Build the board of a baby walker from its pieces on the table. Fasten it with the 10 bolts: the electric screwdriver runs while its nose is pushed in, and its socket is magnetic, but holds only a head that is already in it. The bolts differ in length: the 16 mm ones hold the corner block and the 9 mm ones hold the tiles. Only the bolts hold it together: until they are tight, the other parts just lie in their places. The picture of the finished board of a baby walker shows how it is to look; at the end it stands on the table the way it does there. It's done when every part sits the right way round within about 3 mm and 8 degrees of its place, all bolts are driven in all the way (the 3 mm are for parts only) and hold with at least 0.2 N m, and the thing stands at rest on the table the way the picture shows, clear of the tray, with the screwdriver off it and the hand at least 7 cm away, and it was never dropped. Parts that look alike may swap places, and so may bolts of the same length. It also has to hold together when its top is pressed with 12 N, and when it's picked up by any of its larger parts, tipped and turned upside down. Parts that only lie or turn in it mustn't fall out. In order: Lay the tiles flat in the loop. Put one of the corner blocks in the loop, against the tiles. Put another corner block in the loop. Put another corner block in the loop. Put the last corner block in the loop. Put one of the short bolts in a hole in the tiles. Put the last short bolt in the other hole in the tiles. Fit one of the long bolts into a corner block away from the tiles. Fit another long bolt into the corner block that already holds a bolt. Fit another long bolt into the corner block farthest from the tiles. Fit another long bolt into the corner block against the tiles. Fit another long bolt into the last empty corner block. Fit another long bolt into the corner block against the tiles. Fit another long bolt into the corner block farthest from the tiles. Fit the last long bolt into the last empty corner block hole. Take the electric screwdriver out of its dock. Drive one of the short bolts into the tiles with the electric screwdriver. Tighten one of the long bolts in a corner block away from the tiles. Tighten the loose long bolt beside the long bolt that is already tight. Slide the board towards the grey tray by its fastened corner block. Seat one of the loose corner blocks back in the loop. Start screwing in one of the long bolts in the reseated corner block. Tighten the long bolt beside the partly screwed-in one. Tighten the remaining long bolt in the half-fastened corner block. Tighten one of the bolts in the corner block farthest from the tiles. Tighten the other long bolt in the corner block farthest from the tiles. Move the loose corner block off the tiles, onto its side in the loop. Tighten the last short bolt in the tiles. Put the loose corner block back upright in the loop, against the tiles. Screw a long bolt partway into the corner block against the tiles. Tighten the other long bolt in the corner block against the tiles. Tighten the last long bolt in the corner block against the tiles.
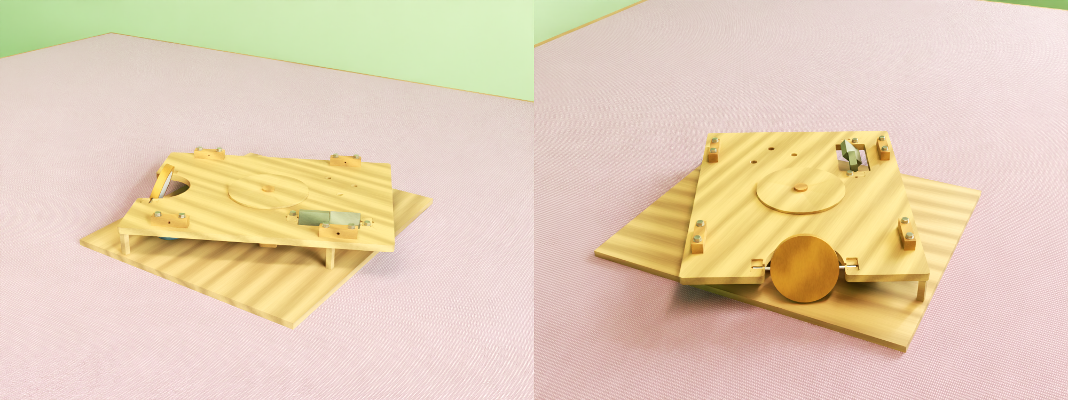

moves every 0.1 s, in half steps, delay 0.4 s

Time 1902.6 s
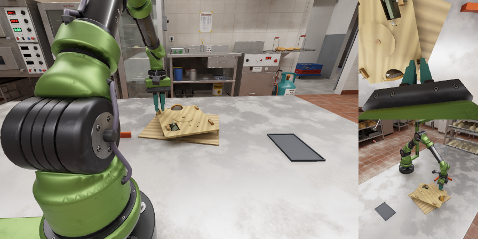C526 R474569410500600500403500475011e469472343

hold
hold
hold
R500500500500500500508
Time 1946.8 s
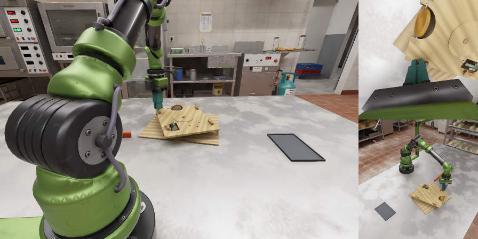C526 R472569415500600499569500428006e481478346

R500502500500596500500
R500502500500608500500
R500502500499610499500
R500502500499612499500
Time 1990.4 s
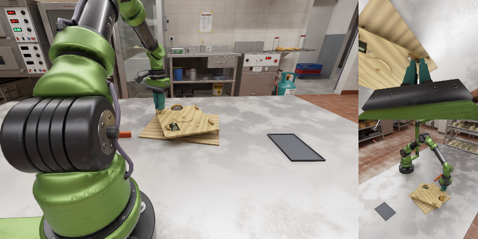C526 R473570416500600500417500556011e462477348

R496500499500424500500
R497498497500424500500
R497498497499422499500
R496500499499422499500
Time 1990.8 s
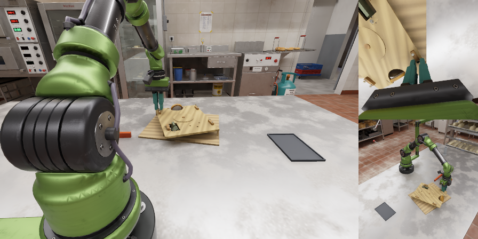C526 R472570417500600500400500501011e466477348

R496500499500422500500
R497500497500422500500
R497500497500424500500
R497500497500424500500
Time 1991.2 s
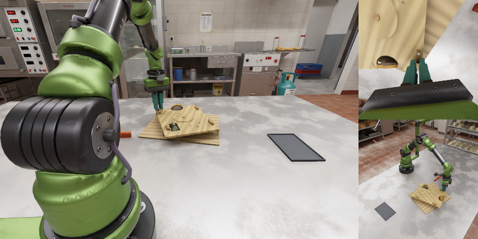C526 R471570416500600500415500447011e469476347

R498500496500422500500
R498500496500422500500
R498500496500422500500
R501500496500424500500
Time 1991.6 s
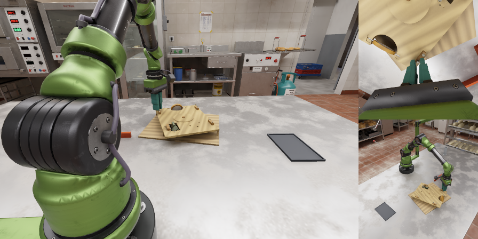C526 R470570416500600500457500410011e472477347

R503502497500424500500
R503502497500432500500
R501502499500446500500
R501500499500464500500
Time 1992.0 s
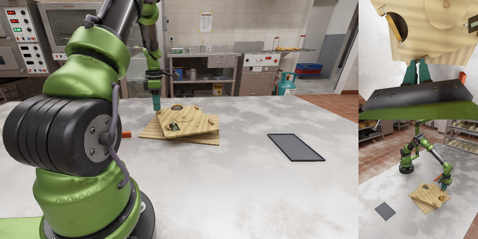C526 R470570415500600500513500401011e476476346

hold
hold
hold
hold
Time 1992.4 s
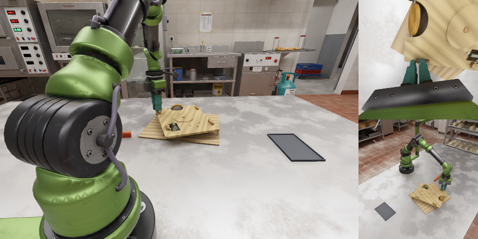C526 R471571414500600501559500419011e479477346

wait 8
R500500500500500500497
hold
R500500500500500500508
hold
R500500500500500500497
R500500500500500500497
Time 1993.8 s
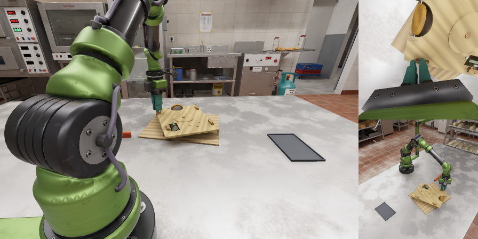C526 R471571414500600501564500423011e480477345

hold
hold
hold
R499500501500510500500
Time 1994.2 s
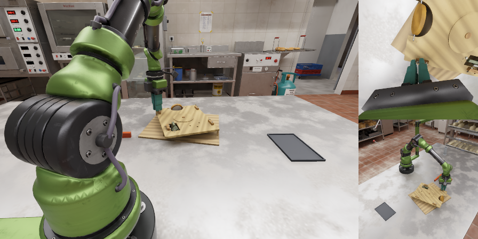C526 R471570414500600501564500423009e480477345

R497500500500524500500
R499500501500544500500
R500500503500564500500
R500498503500576500500
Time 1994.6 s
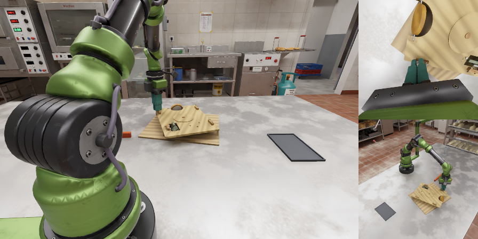C526 R471570414500600501564500423006e480477345

R500498503500578500500
R502498504500578500500
R502498504500578500500
R502498504500578500500
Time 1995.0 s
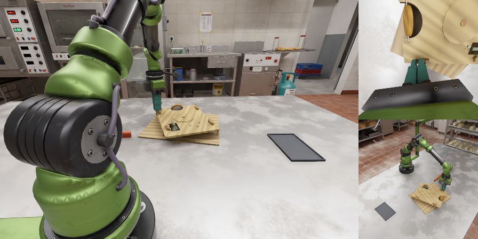C526 R471570414500600501544500410006e478477346

R502498504500578500500
R502498504500576500500
R502498504500576500500
R503498503500578500500
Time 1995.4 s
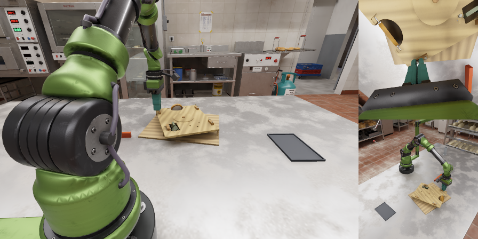C526 R471570415500600500481500402006e474476346

R503498503500578500500
R504498501500578500500
R504498501500578500500
R506498500500576500500
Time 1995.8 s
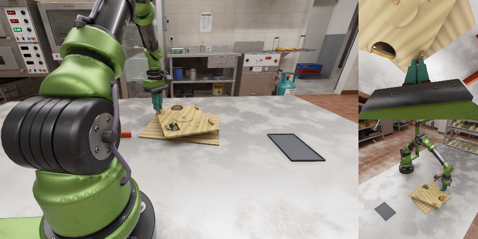C526 R471570416500600500431500428006e471477347

R504498498500576500500
R504498498499578499500
R503498497499578499500
R503500497500578500500
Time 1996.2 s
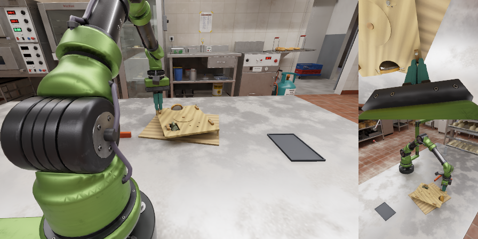C526 R472570417500600500403500477006e467477348

R503500497500578500500
R504498498500576500500
R503498497500576500500
R503500497500578500500
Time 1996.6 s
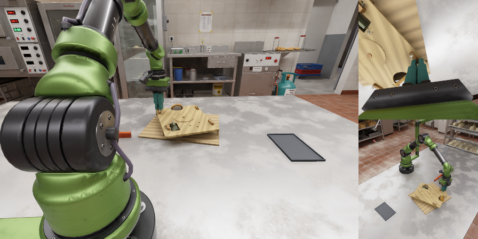C526 R473570416500600500406500534006e463477348

R501500499500578500500
R501498499500578500500
R501498496500578500500
R498498496500568500500
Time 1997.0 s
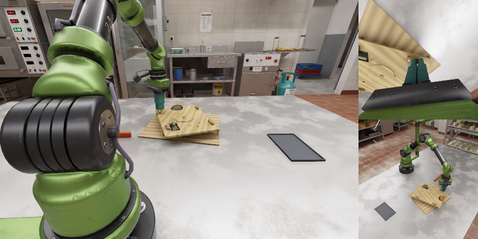C526 R473570416500600500439500579006e460477348

R500500497500552500505
R499500499500530500500
R500498500500512500500
hold
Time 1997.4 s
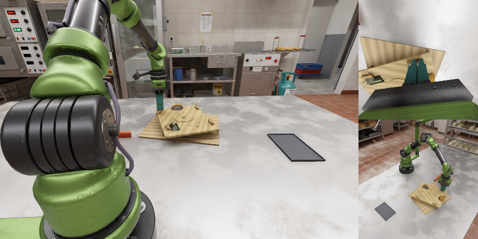C526 R474570415500600500492500600006e455478348

hold
R500500500500490500500
R500500500500474500500
R500500503500454500500
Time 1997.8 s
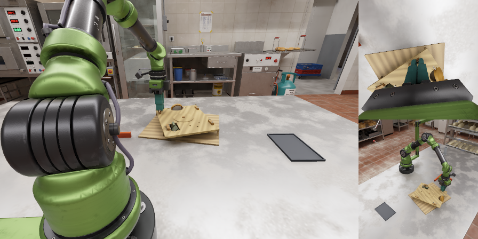C526 R473570415500600500518500598010e453478348

R502500504500436500500
R502500504500426500500
R500500503500422500500
R497500503500422500500
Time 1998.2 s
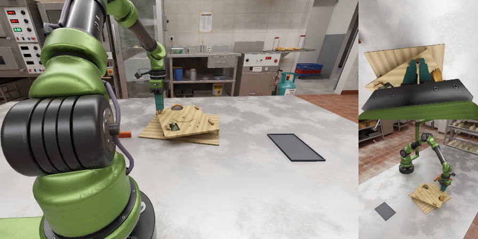C526 R473570415500600500509500600011e454478348

R497500503500422500500
R497500503500424500500
R496500502500424500500
R496500502500422500500
